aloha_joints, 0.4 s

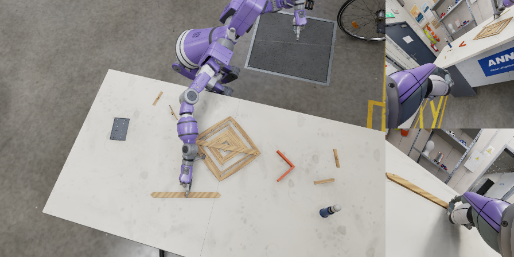R joints 107 107 -93 49 70 -24 51, 217 -923 -7, 6 -37 -93, 16 -91 37, 0, tips 33 78 94, 29 110 121, 6 41 64, -10 38 59. L joints 103 53 -16 114 98 -94 -4, 499 192 164, 11 -18 -98, -52 83 -21, 0, tips 32 -78 95, 29 -110 122, 6 -40 64, -10 -38 59. Torso joints 169. Base. Camera 448 -1247 1689, -18 36 -92, 92 38 -3
[1.794, 0.920, -0.273, 1.983, 1.717, -1.637, -0.078, 0.00, 0.032, -0.078, 0.095, 0.029, -0.110, 0.122, 0.006, -0.040, 0.064, -0.010, -0.038, 0.059, 1.867, 1.868, -1.624, 0.856, 1.220, -0.416, 0.892, 0.00, 0.033, 0.078, 0.094, 0.029, 0.110, 0.121, 0.006, 0.041, 0.064, -0.010, 0.038, 0.059, 0.169, 0.000, 0.000, 0.000]

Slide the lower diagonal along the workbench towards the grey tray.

[1.794, 0.919, -0.274, 1.982, 1.716, -1.637, -0.079, 0.00, 0.032, -0.078, 0.095, 0.029, -0.109, 0.122, 0.006, -0.040, 0.064, -0.010, -0.038, 0.059, 1.867, 1.866, -1.624, 0.854, 1.221, -0.416, 0.892, 0.00, 0.033, 0.078, 0.094, 0.029, 0.110, 0.121, 0.005, 0.041, 0.065, -0.010, 0.038, 0.060, 0.169, -0.028, 0.014, -0.001]
